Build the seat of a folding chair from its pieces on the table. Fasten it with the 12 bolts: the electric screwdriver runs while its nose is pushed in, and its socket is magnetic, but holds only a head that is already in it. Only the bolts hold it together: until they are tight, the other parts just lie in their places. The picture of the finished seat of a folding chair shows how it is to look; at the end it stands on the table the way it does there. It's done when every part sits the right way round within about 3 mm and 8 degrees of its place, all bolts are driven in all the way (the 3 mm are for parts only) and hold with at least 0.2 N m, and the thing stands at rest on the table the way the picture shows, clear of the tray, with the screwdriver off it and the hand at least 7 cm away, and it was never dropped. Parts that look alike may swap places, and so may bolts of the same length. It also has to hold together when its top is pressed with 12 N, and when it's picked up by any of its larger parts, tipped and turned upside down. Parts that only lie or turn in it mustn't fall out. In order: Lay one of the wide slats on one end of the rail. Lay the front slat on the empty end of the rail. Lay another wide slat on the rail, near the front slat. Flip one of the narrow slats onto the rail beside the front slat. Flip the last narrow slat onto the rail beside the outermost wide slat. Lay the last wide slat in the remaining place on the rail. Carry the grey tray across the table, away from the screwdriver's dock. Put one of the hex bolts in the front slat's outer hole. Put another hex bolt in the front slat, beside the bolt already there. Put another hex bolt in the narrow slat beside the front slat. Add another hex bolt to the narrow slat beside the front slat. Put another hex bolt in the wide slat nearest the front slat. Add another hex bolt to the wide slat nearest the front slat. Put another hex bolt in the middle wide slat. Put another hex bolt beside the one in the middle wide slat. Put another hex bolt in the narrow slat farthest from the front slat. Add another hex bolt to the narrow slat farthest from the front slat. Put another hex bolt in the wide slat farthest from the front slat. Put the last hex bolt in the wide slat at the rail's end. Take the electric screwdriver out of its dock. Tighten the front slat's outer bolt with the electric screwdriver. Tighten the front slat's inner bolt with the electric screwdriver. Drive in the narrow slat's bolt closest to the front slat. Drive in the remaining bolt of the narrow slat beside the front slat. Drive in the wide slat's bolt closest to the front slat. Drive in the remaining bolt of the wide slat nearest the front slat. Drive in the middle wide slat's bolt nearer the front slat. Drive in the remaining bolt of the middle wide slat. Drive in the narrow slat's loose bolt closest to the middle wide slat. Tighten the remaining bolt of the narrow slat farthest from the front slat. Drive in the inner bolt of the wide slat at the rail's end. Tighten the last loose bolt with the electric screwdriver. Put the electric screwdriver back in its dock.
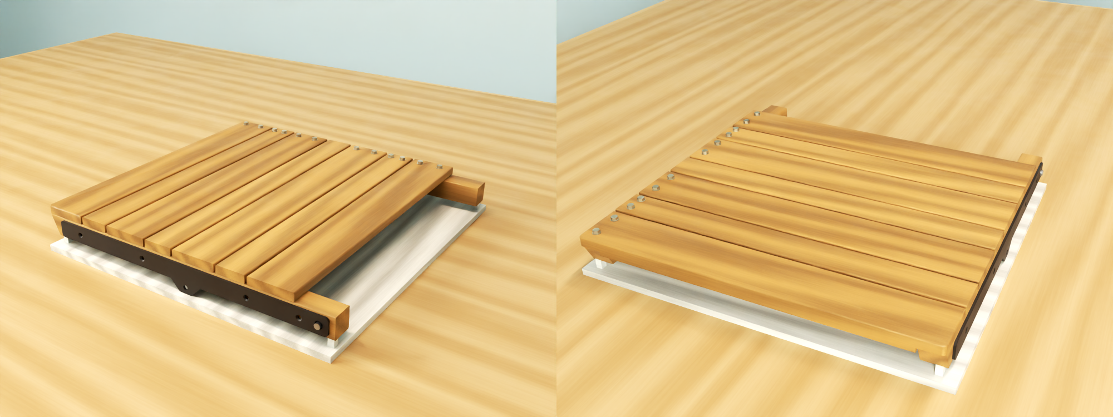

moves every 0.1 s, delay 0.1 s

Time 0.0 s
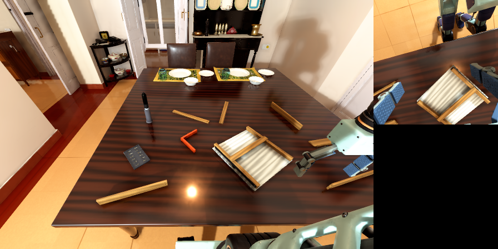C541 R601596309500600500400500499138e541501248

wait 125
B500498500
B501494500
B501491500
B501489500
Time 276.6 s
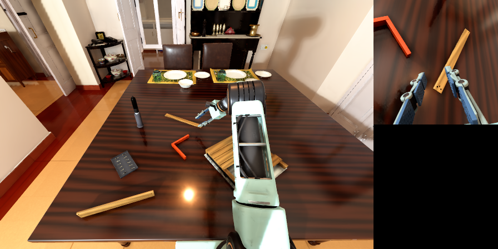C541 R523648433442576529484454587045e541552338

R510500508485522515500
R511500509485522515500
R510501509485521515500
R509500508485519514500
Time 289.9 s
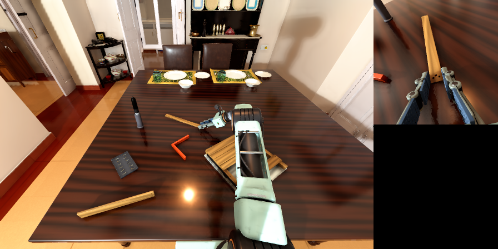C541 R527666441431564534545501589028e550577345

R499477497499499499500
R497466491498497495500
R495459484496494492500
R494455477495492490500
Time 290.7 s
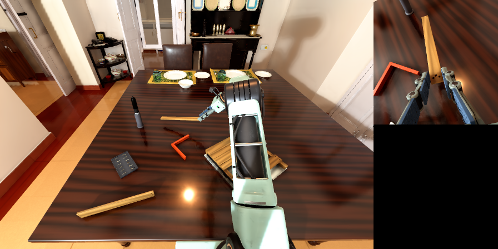C541 R523632426446583516528500596028e535546336

R490454475495487483500
R489454476496487481500
R489453478497487480500
R489452482497487481500
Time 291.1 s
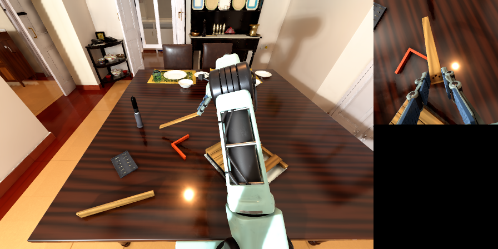C541 R520615417466594505512499599028e526538330

R490452485498486481500
R490453488499486480500
R489455491501486479500
R488463495502486478500
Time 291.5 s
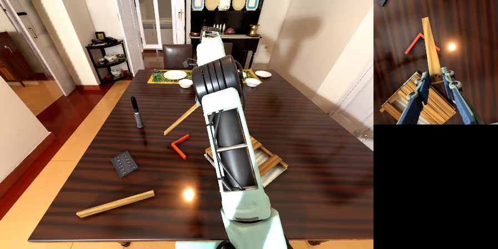C541 R515594411494600499492500600028e517533324

R487474498503486479500
R487482503504486480500
R487487507506486480500
R488492511507486480500
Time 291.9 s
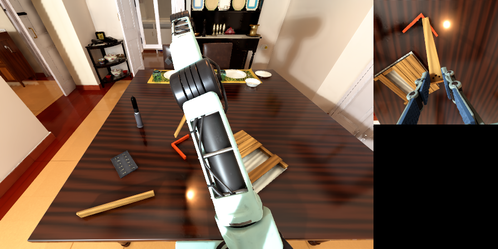C541 R509583412528595509468500595028e503535320

R487496514508486480500
R486499517509486481500
R485501520510485482500e468505483
R485504525511485482500
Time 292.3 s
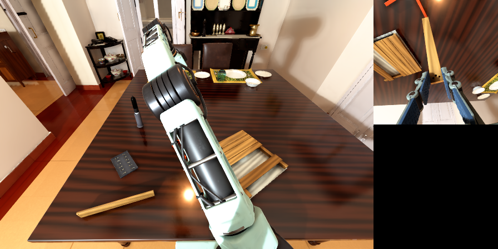C541 R503582419550582529449500586028e490537314

R484507530512485482500
R485510533513486484500
R485513533513487486500
R486515527511489488500
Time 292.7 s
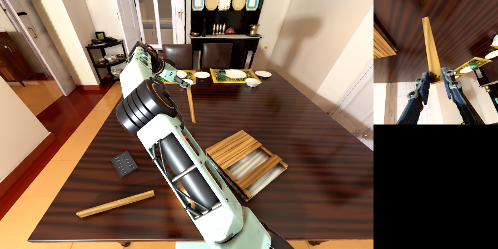C541 R497585433559560553433500574028e479543310

R488518519509491491500
R489525507506494495500
R490531495
R487527486
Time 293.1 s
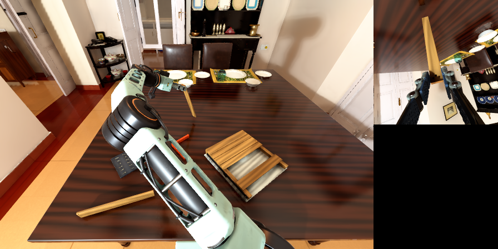C541 R491596436559550564426500567028e471550306

R484519482
R482515479
R481515478
R480516477498500502500
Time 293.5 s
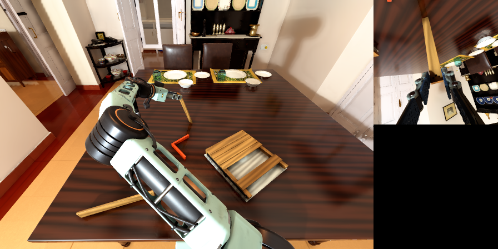C541 R484603428558550564426500567028e465551299

R479518476495501504500
R479522476493501506500
R477526475490500508500
R478531475488500511500
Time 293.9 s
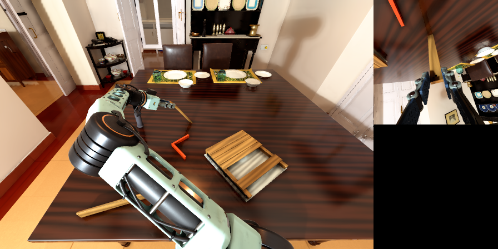C541 R474611417554559559426500567028e464548295

R480533477486501513500
R482537479484501514500
R482536480483500515500
R483538482483500516500
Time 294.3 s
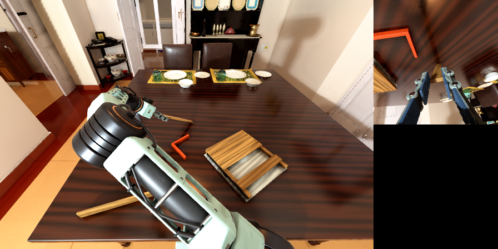C541 R466624408544577546426501568028e467545297

R485539485484500516500
R487540488484500515500
R490539490484500515500
R493537492484500515500
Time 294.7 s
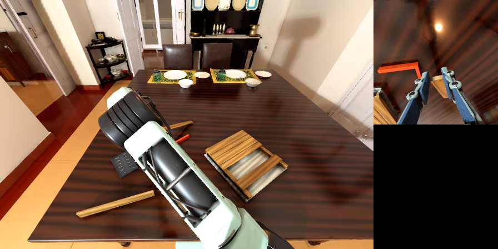C541 R460644401523595523426501568028e476546309

R496534495485500515500
R497532497486500514500
R498530499488500512500
R499525500492500508500
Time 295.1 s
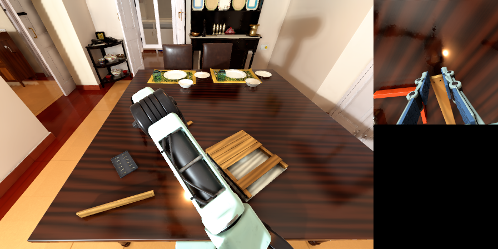C541 R458656399506600505426501567028e483550319

R500521500496500504500
R499513500
R499506500
R500503499
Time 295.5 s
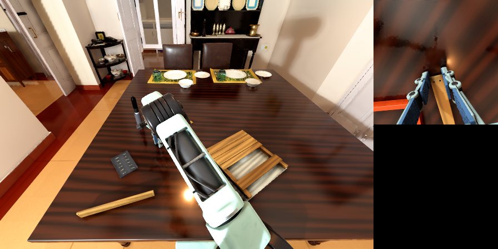C541 R458664399501600500426501567027e486556325

R501503500
R500502500
hold
hold
hold
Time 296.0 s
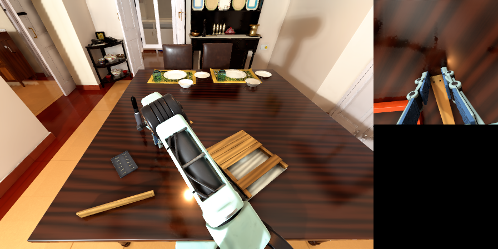C541 R458665399501600500426501567027e486556325

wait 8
R500500500500500500515
R500500500500500500511
hold
hold
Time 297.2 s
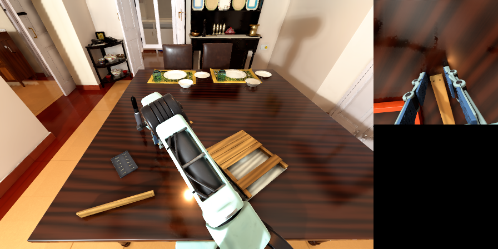C541 R458665399501600500426501567038e486556325

R501498500
R502490502
R505485505
R511488511
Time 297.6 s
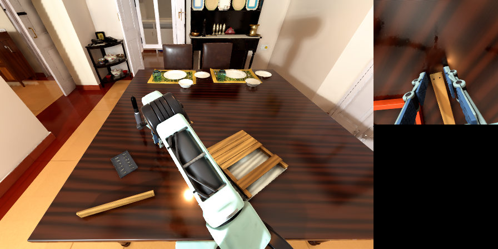C541 R458662400501600500426501567039e486556325

R517494518
R522498525
R525500528
R522502524
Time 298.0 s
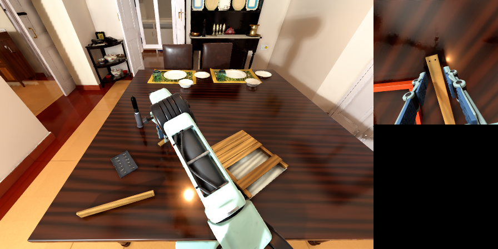C541 R468660410501600500426501567039e492560331

R516505517
R508510510
R503512504
R500510501
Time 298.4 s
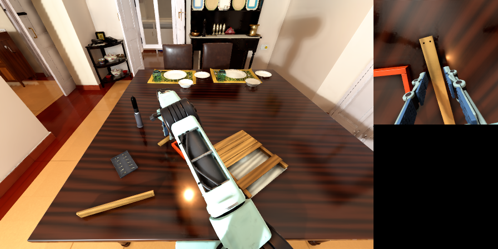C541 R472663415501600499426501567039e495566334

R500506500
R500504500
R500503500
hold
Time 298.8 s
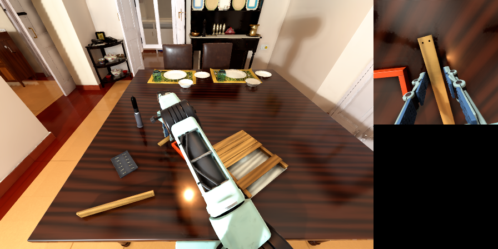C541 R472665415501600500426501567039e495567335

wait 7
R500499500
R500497500
R500496500
hold
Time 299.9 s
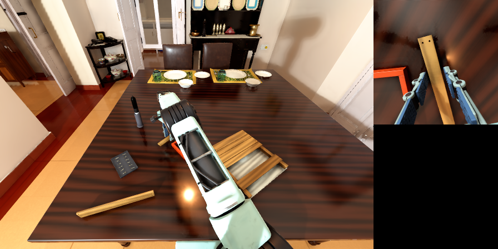C541 R472664415501600500426501567039e495566334

hold
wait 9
R500500500500500500461
hold
hold
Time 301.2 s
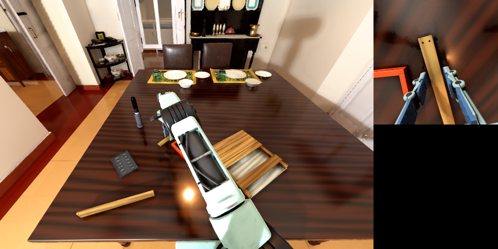C541 R472664415501600500426501567028e495566334

hold
hold
hold
hold
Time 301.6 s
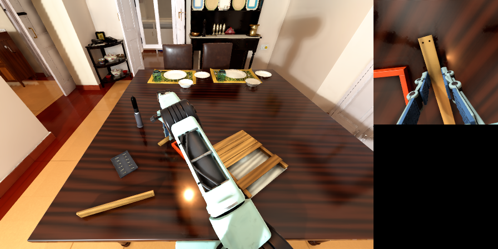C541 R472664415501600500426501567027e495566334

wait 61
R500497500
R499488500
R500478500
R504471499500498500500
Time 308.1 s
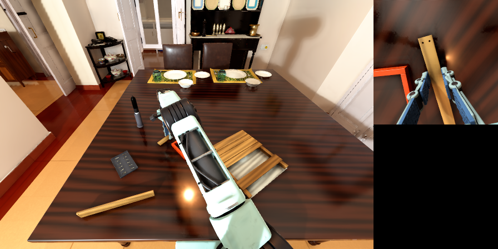C541 R472659415501600500426501567027e495563334

R510471496499494500500
R520474492499487500500
R531481489499480500500
R541488486500474500500
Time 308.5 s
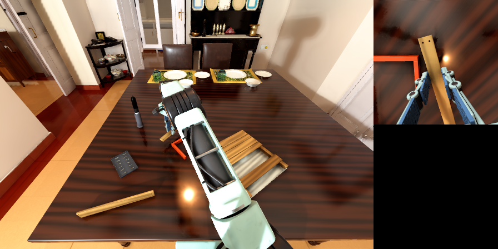C541 R480648412500600500415501552027e500551330

R546495483500471500500
R548499481499470500500
R549500481499469499500
R549499482499469499500e525478491
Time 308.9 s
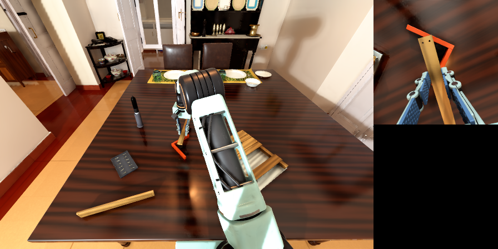C541 R500647404500600500401500510027e512538326

R549498482499469499500
R549498482499469500500
R548499483500469500500
R549499482500469500500
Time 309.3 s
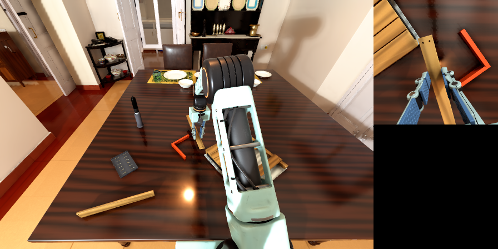C541 R521647397500600500407500464027e524529322

R548499482499469499500
R548500483499469499500
R548500483500469500500
R550499482500469500500
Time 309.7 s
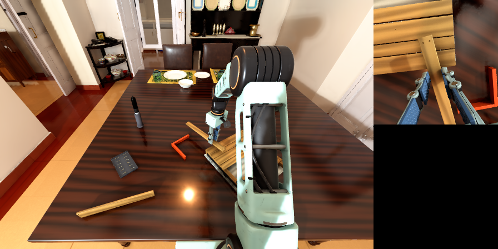C541 R542647389501600500433500426027e538525318

R550498482500469500500
R549499482499469499500
R547499482499470499500
R548499481500469500500
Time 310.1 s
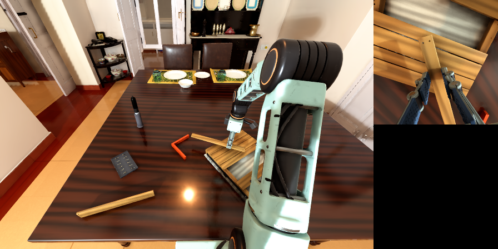C541 R563646381501600500473500404027e551522313

R550500482500469500500
R549500482500469500500
R547499483500470500500
R548499482500470500500
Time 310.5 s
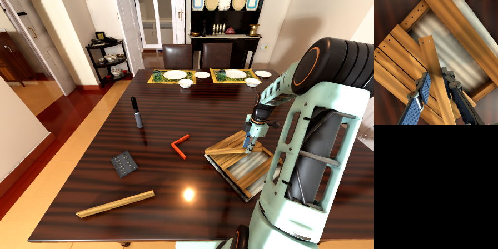C541 R582646374501600500514500401027e561522309

R544500484500472500500
R534504487500478500500
R524508491500484499500
R513512496500491499500
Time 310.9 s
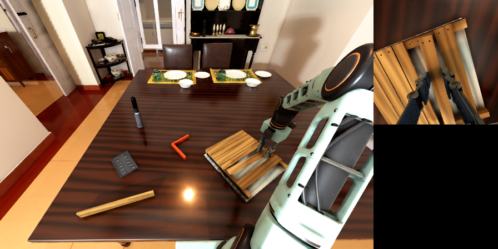C541 R599647368500600501549501413027e572523303

R505514499
R501509500
hold
hold
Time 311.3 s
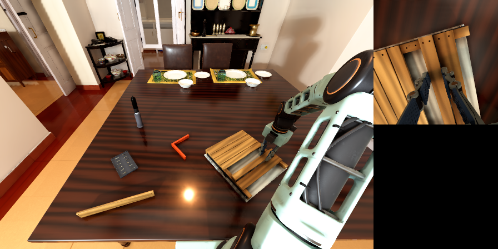C541 R601651367501600501553500415027e575526304

hold
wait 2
R500500500500499500500
hold
hold
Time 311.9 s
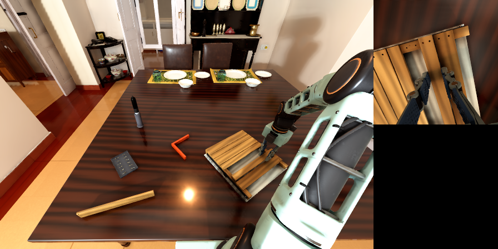C541 R601651367501600501554500416027e575526304

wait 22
R500501500
R500503500
R499504500500500501500
R499504500
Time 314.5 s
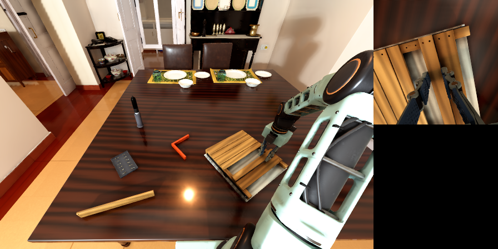C541 R601652367501600501554500416027e575526305

R500504500
R500503500
R500502500
R500502500
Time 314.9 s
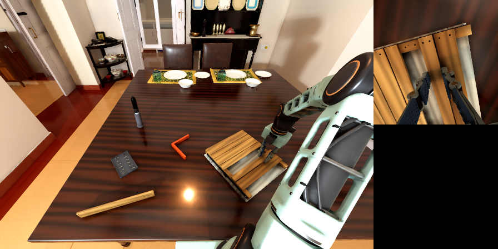C541 R601654367500600501554501416027e576527305

hold
R500501501
hold
hold
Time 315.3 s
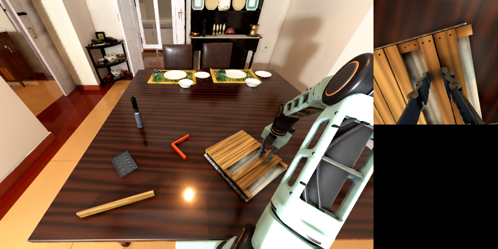C541 R601655367500600501554501416027e576527305

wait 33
R500500499
hold
hold
hold
hold
hold
hold
hold
hold
hold
hold
hold
hold
hold
hold
hold
hold
hold
hold
hold
hold
hold
hold
hold
hold
hold
hold
hold
hold
hold
hold
hold
hold
R500500500500500500514
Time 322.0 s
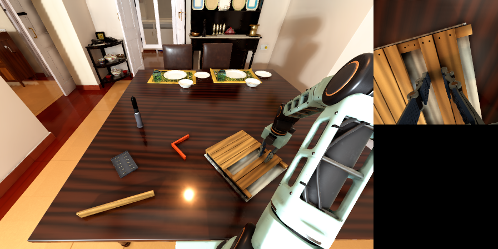C541 R601654367500600501554501416027e576527305

R500500500500500500510
hold
hold
hold
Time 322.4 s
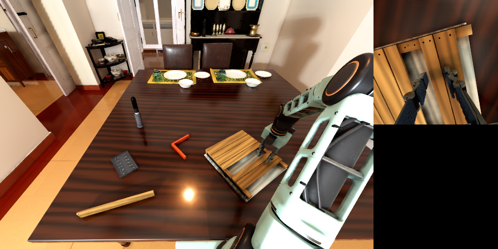C541 R601654367500600501554501416037e576527305

hold
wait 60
R499494500
R497484499500500500488
R490481497
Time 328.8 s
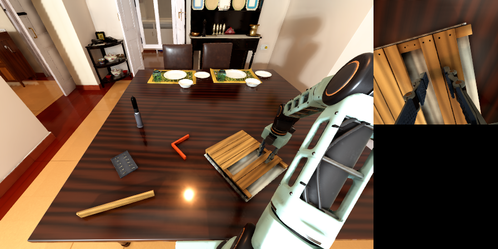C541 R601654367500600501554501416037e576527305

R480487493500501500500
R468494490500502500500
R458497487500502500500e475483494
R453499485500502500500
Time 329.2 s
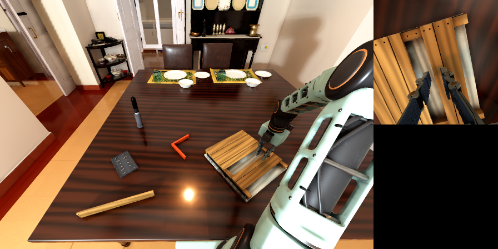C541 R592648364500600501553501415026e570521301

R451499484500502500500
R451499484499503501500
R451500484499503501500
R452501484
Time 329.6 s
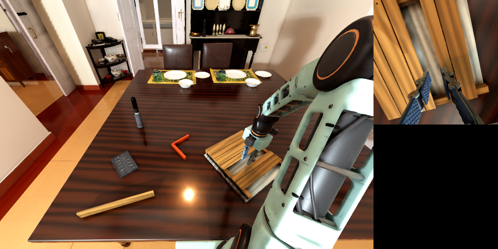C541 R569647357500600501549501413025e556513297

R451500484500502500500
R450500484500503501500
R450500485499503501500
R451500485499502501500
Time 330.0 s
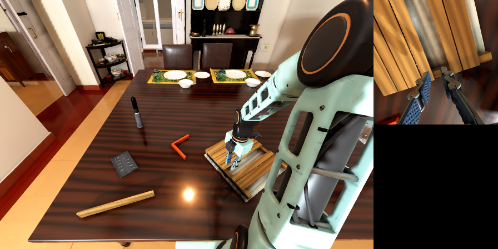C541 R547648349501600501546501411025e546509294

R451499485500502501500
R451499485500502501500
R451500485499502500500
R451500485499502500500
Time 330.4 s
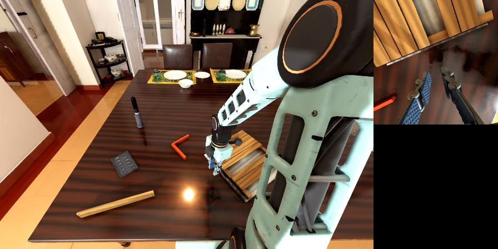C541 R529647344500600501543501410025e540508291

R450500485500503501500
R450500484500503501500
R451500484500502501500
R451500485500502501500
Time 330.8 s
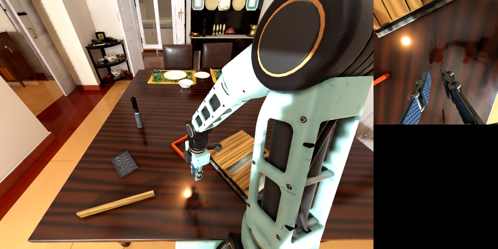C541 R508647337501600501540500408025e532507290

R452500485499502501500
R452500484499502501500
R451500484500503501500
R451500485500503501500
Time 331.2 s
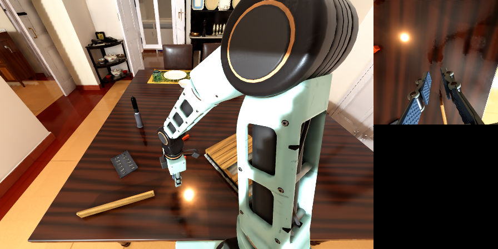C541 R484647329501600501536500407025e521508291

R451500485500502501500
R452500484500502501500
R452500484500502501500
R453500485499502501500
